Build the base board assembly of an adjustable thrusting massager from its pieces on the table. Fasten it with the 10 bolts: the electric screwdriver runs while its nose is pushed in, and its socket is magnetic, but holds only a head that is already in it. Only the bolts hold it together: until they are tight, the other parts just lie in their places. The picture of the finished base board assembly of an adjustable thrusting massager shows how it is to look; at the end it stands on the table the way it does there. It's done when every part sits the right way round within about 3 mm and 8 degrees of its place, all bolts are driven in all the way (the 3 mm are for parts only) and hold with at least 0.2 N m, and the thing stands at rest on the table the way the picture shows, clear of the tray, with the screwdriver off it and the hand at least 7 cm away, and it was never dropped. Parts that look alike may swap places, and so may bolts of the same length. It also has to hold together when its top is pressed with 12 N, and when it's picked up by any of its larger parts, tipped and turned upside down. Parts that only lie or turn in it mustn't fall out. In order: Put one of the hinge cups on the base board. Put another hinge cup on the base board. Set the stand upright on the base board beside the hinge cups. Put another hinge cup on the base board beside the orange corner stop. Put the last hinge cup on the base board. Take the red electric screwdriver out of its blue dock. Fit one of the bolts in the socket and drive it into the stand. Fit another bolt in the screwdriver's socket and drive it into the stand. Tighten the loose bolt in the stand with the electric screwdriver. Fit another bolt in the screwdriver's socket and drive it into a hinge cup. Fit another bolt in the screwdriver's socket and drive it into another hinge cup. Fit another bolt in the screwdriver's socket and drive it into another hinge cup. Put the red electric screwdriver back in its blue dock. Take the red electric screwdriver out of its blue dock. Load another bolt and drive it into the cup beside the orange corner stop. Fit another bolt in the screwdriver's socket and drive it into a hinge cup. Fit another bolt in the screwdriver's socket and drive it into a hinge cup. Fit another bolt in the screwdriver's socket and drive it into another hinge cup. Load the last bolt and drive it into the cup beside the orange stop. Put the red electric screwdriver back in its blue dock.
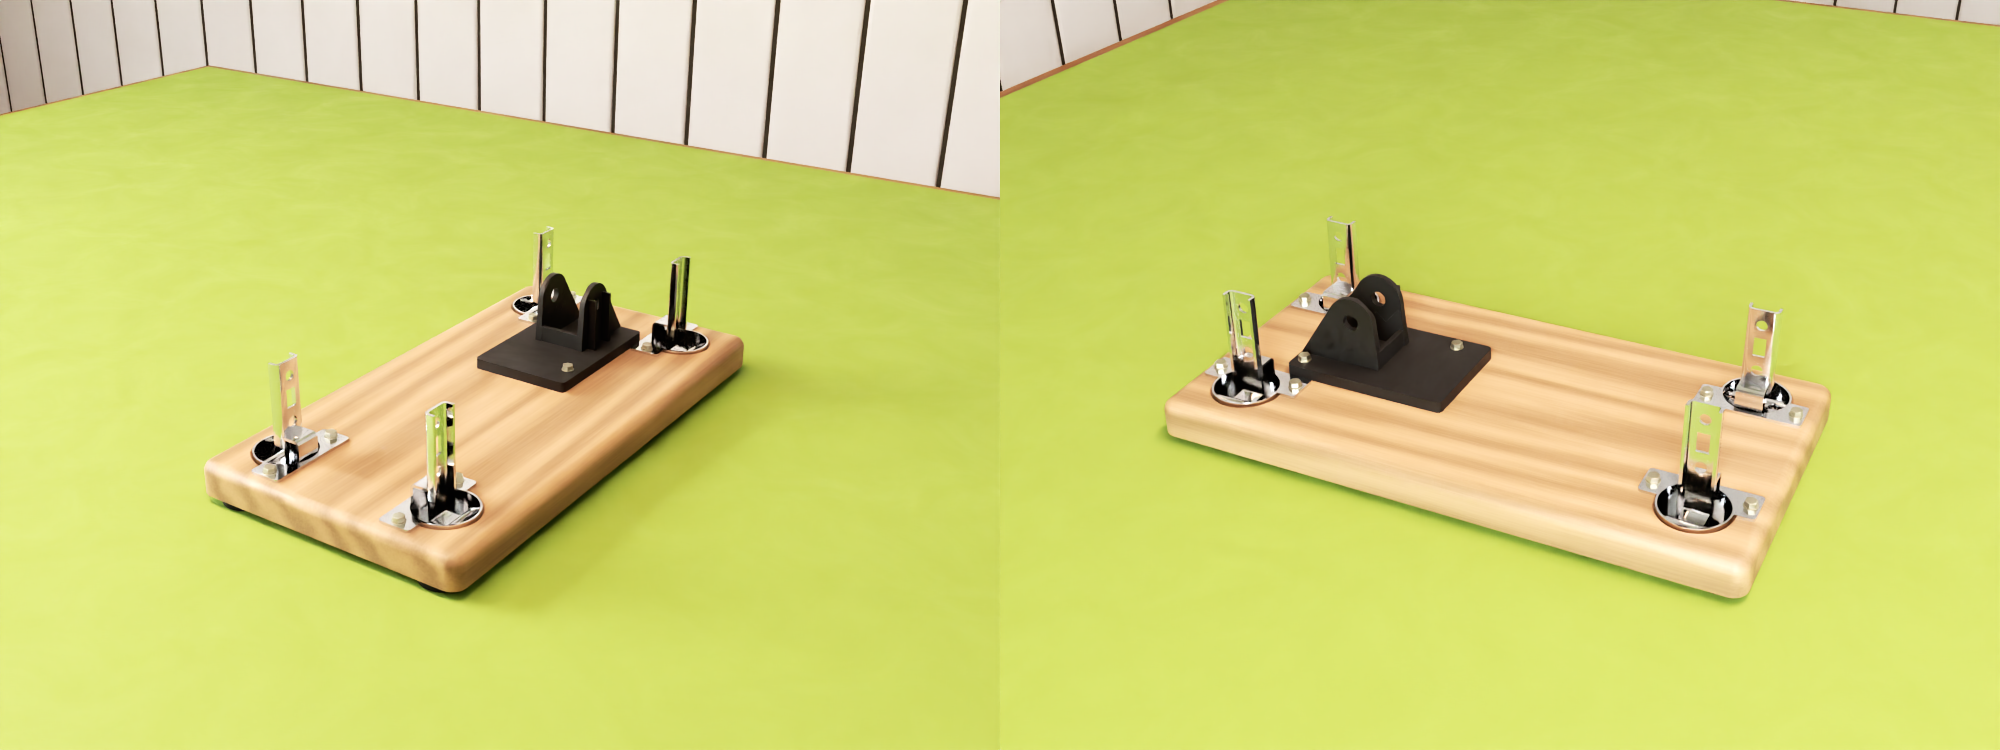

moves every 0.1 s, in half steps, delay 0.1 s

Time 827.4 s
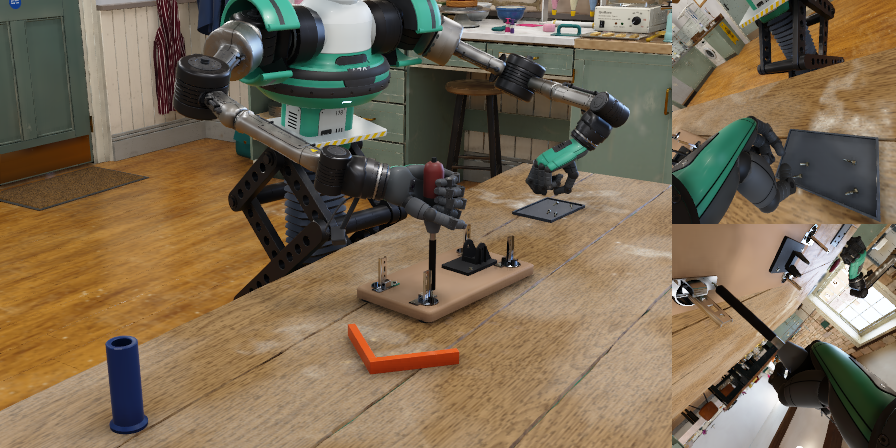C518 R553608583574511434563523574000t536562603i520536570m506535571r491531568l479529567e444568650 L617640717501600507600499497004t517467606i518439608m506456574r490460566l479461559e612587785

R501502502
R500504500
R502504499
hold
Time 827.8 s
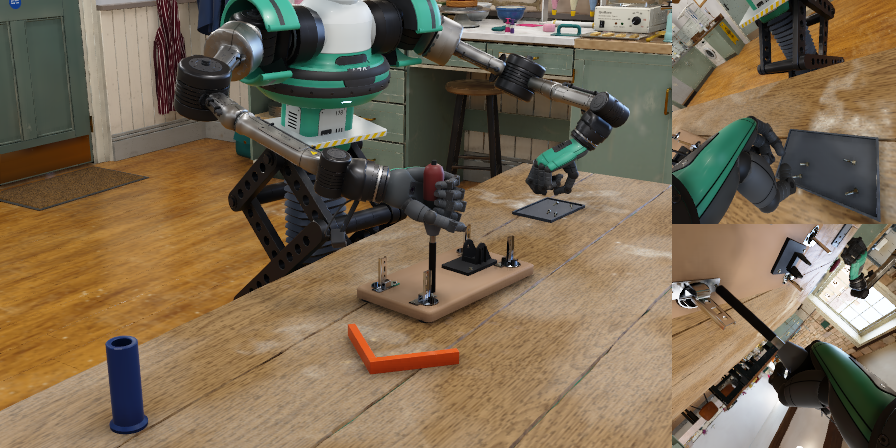C518 R553609583574510434563523574000t536562603i520536570m506535571r491531568l478529567e444568650 L617640717501600507600499497004t517467606i518439608m506456574r490460566l479461559e612587785

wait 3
Rm499506483
hold
R498500501
R498504501
R498508501499500498500
R498510501
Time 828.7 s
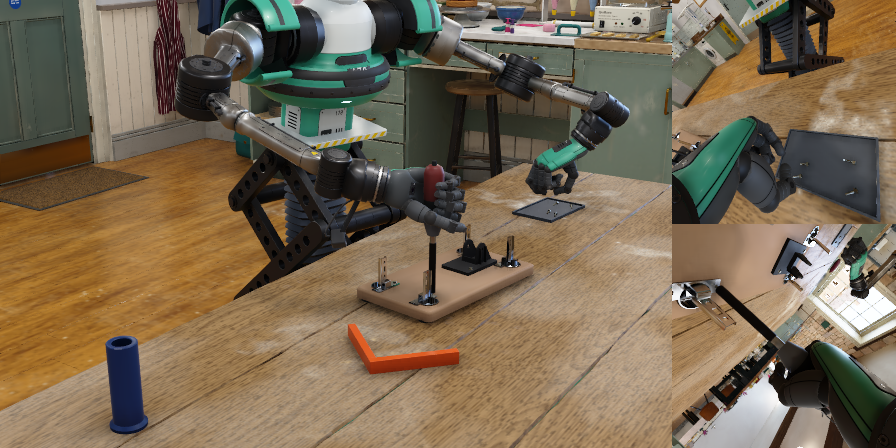C518 R553609583574511434563523574000t536562603i519536570m505535571r491531568l478529567e444568650 L617640717501600507600499497004t517467606i518439608m506456574r490460566l479461559e612587785

R498510501
R500512500
R500512500497500499500
Ri501509489
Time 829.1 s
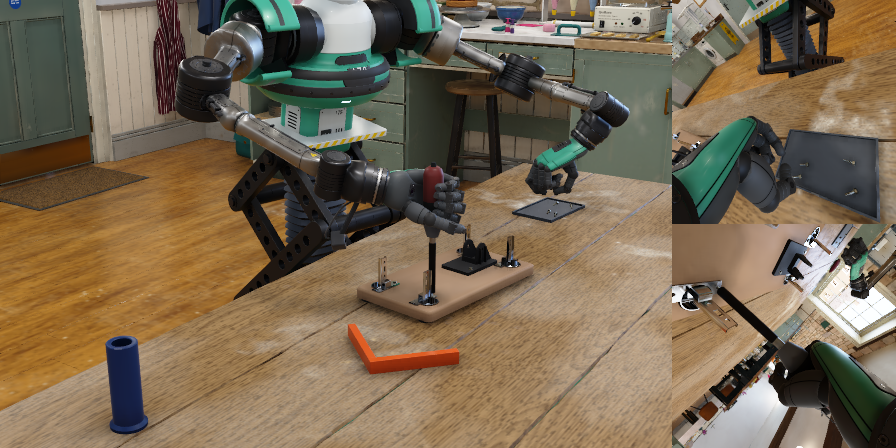C518 R553609583575510434563523574000t535562603i519536570m505535571r491531568l478529567e445569650 L617640717501600507600499497004t517467606i518439608m506456574r490460566l479461559e612587785

R500512500
hold
hold
R497512499
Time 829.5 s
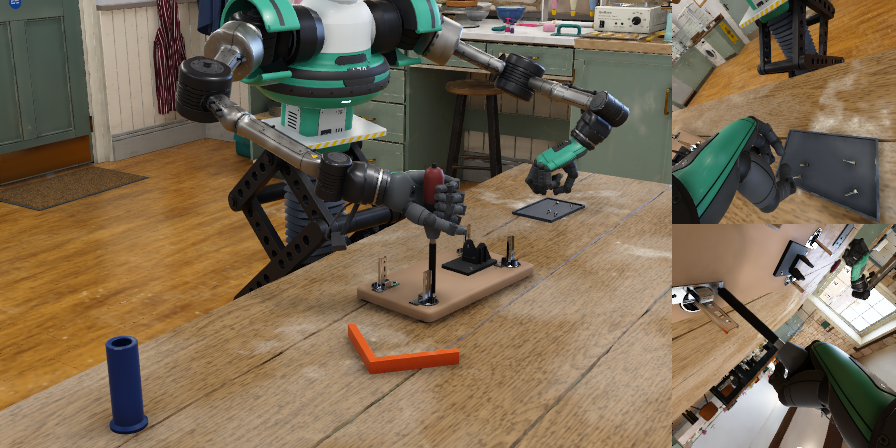C518 R553610583575510434562524574000t536562603i520536570m505535571r491531568l478529567e445569650 L617640717501600507600499497004t517467606i518439608m506456574r490460566l479461559e612587785

R497512499498500497500
hold
R500512500
Rm500506483
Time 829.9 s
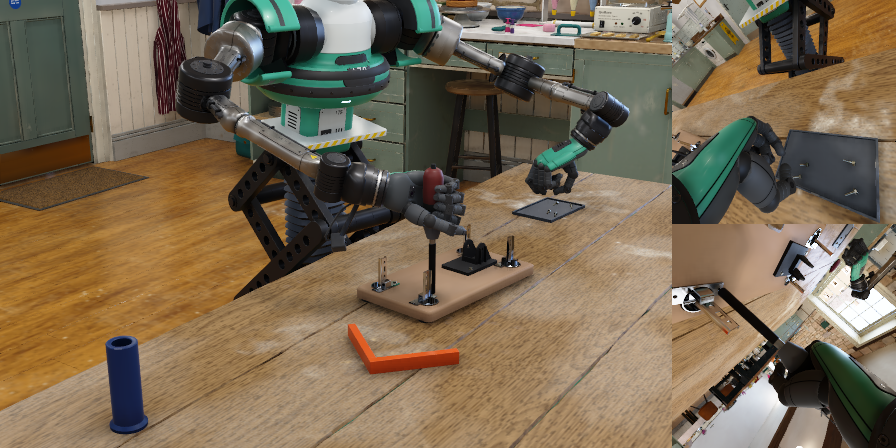C518 R553610583575510434563523574000t536562603i520536570m505535571r491531568l478529567e445570650 L617640717501600507600499497004t517467606i518439608m506456574r490460566l479461559e612587785

R500514500
hold
hold
hold
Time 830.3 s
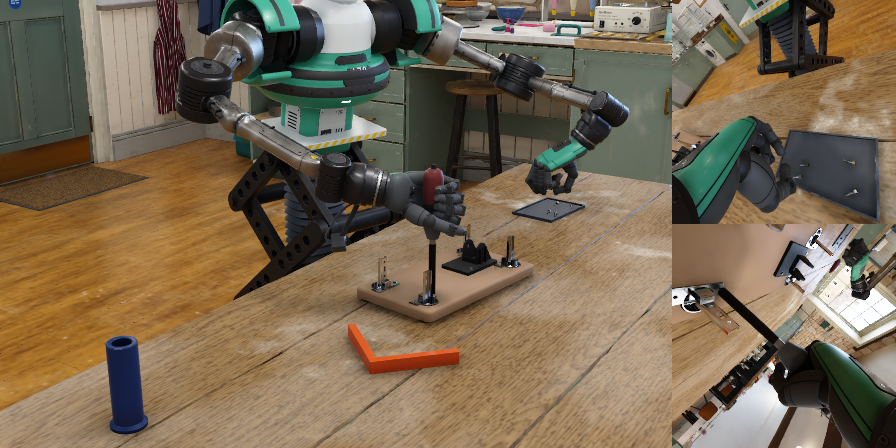C518 R553610583575510434563523574000t536562603i520536570m506535571r491531568l478529567e445570650 L617640717501600507600499497004t517467606i518439608m506456574r490460566l479461559e612587785

hold
hold
hold
R500514500
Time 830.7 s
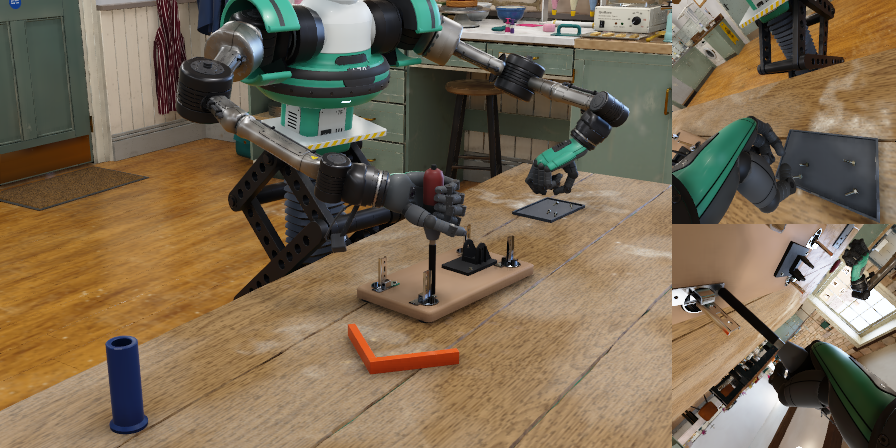C518 R553610583575510434562524574000t536562603i520536570m506535571r491531568l478529567e445570650 L617640717501600507600499497004t517467606i518439608m506456574r490460566l479461559e612587785

hold
hold
hold
hold
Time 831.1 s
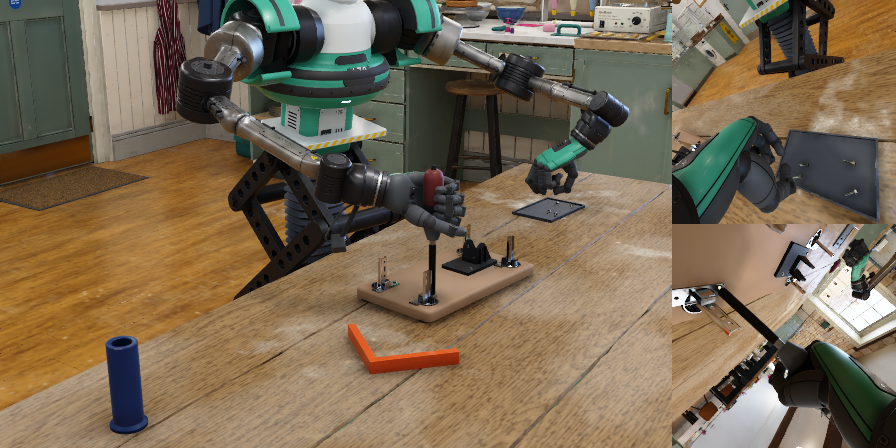C518 R553611583575510434562524574000t536562603i520536570m506535571r491531568l478529567e445570650 L617640717501600507600499497004t517467606i518439608m506456574r490460566l479461559e612587785

hold
R499514498
hold
R500514500499500498500
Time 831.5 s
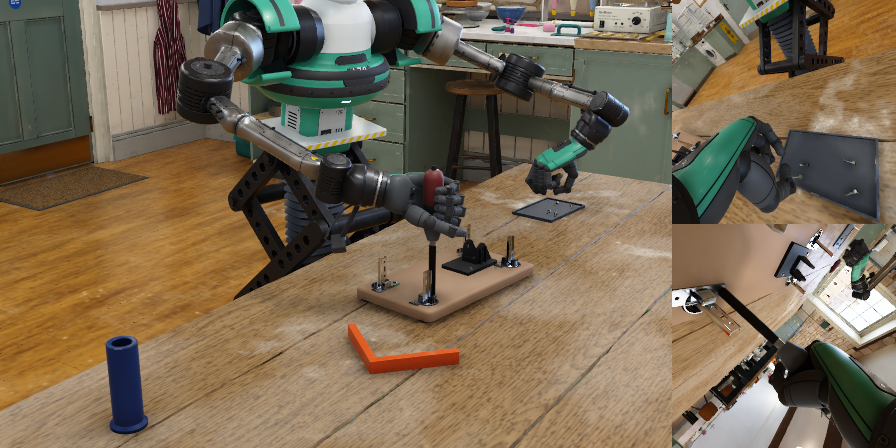C518 R553611583575510434562523574000t536562603i520536570m506535571r491531568l478529567e445570650 L617640717501600507600499497004t517467606i518439608m506456574r490460566l479461559e612587785

R500512500
R500512500500500500500
R498512501
R498514501
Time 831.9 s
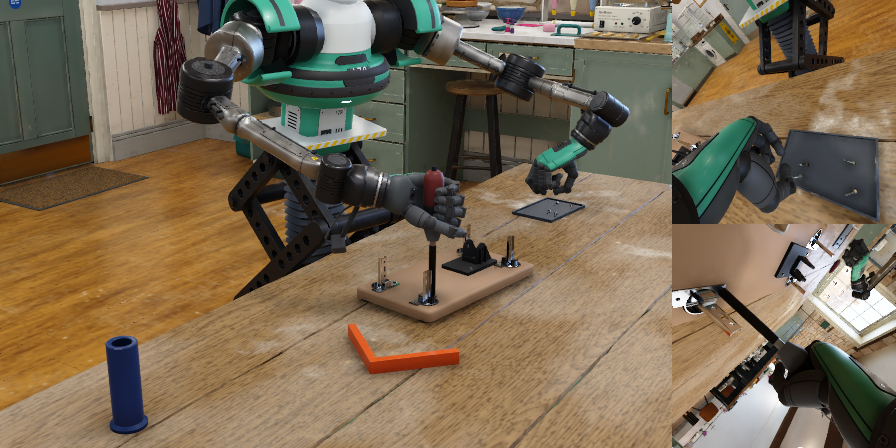C518 R553611583575511434562523575000t536562603i520536570m506535571r491531568l478529567e445570650 L617640717501600507600499497004t517467606i518439608m506456574r490460566l479461559e612587785

hold
hold
hold
hold
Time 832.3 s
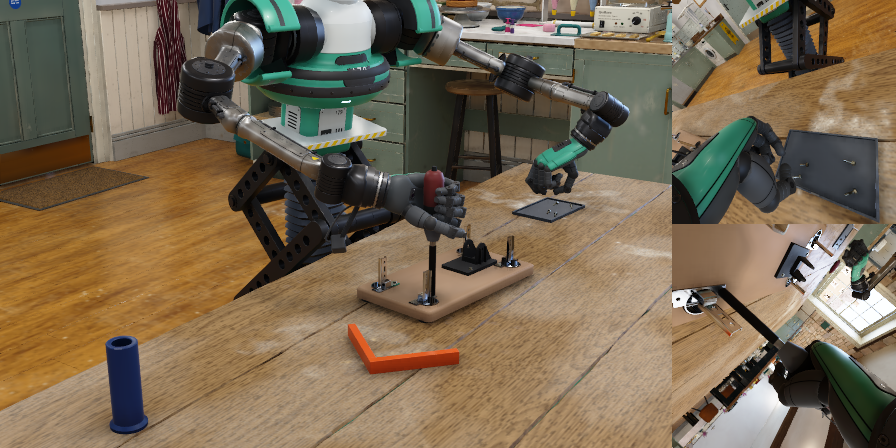C518 R553611583575511434562523575000t536562603i520536570m505535571r491531568l478529567e445570650 L617640717501600507600499497004t517467606i518439608m506456574r490460566l479461559e612587785

hold
hold
hold
Rr500509478e491584526
Rl501510478
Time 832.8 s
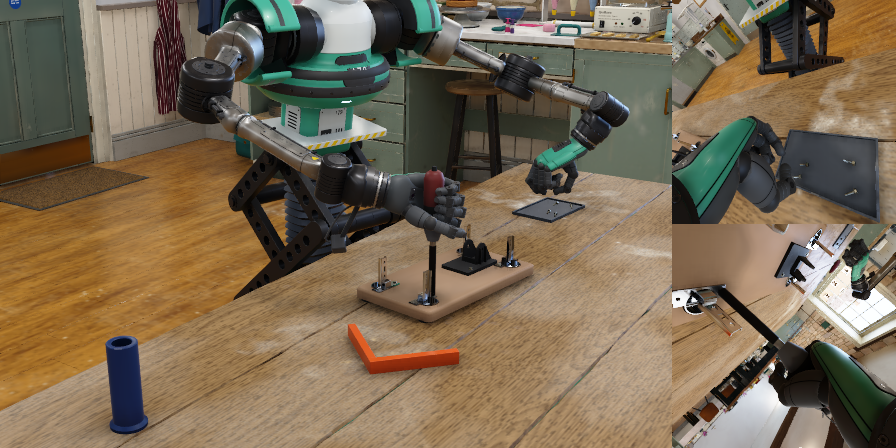C518 R553611583575511435562524575000t536562603i520536570m505535571r491531568l478529567e445570650 L617640717501600507600499497004t517467606i518439608m506456574r490460566l479461559e612587785

hold
hold
Rl500510478
R498514501
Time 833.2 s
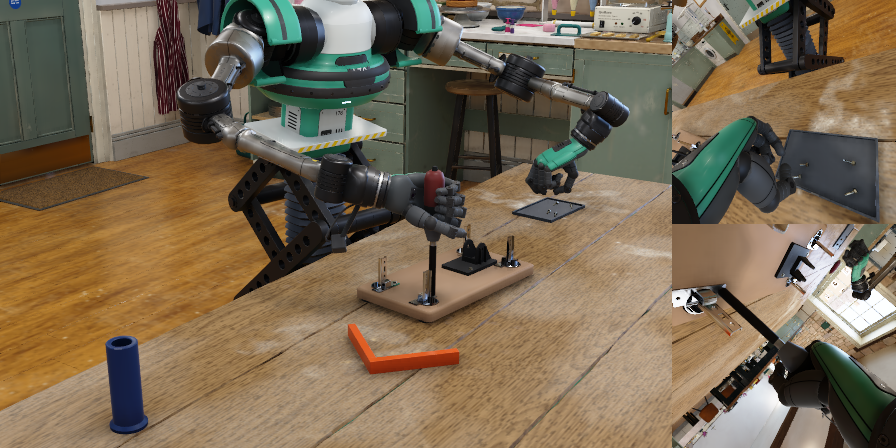C518 R553611583575511434562524575000t536562603i520536570m506535571r491531568l479529567e445579653 L617640717501600507600499497004t517467606i518439608m506456574r490460566l479461559e612587785

R498514501500500500500
R501514502501500502500
R509510500502500508500
R519506496502500515500
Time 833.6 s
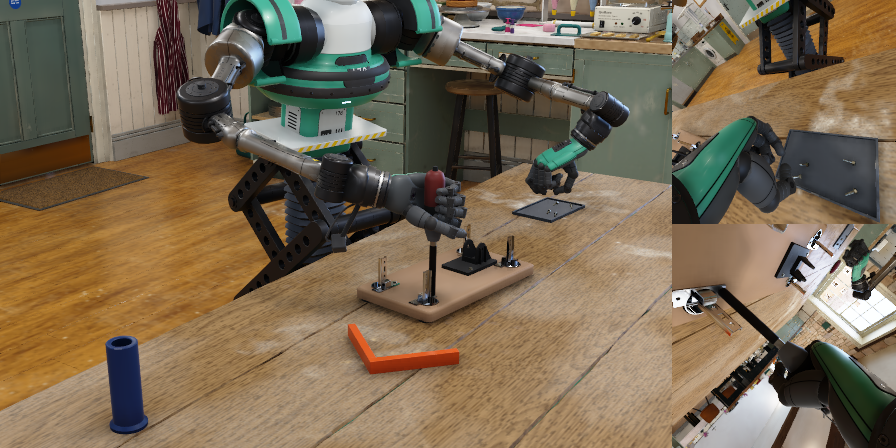C518 R553611583574512434562524575000t536562603i520536570m506535571r491531568l479529567e445579653 L617640717501600507600499497004t517467606i518439608m506456574r490460566l479461559e612587785

R528510496503500521500
R531516494506500527500r499509478
R533520493507500528500
R530520492506502527500l499510478
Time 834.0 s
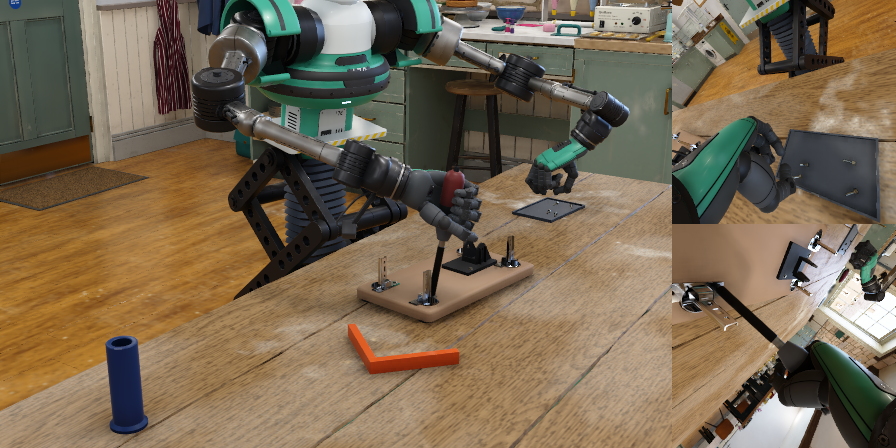C518 R559613582571527435557531576000t536562603i520536570m506535570r491531568l479529567e451574650 L617640717501600507600499497004t517467606i518439608m506456574r490460566l479461559e612587785

R528520493503502526500
R524516493503500521500
R514512497502500515500
R506506499 L500500500
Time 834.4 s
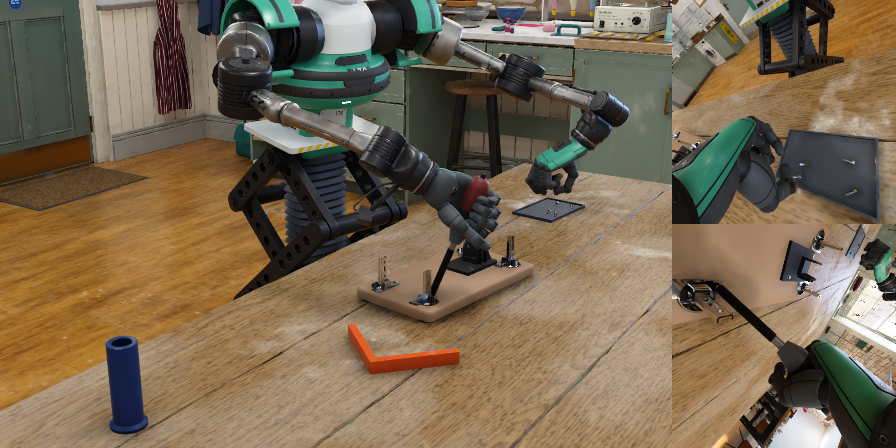C518 R565617581565541437551538577000t536562603i520536570m506535570r491530568l478529566e463568648 L617640717501600507600499497004t517467606i518439608m506456574r490460566l479461559e612587785

R503496498l500510478
R503486498500500500500
R508474498
R511468499499500498500
